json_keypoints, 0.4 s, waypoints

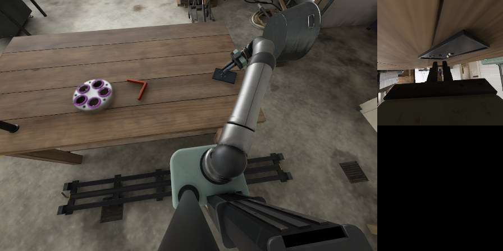R 612 -173 37, -21 82 -53, -97 -25 0, 12. Base. Camera -9 142 632, 40 -5 -91, -13 -99 0
{"arm": {"points": [636.9, -271.6, 100.4, 627.2, -169.0, 36.9, 596.3, -176.9, 36.8]}, "base": [0.0, 0.0, 0.000]}

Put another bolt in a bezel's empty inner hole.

{"arm": {"points": [634.3, -267.9, 79.8, 625.2, -165.2, 16.3, 594.2, -172.8, 16.4]}, "base": [0.0, 0.2, 0.000]}
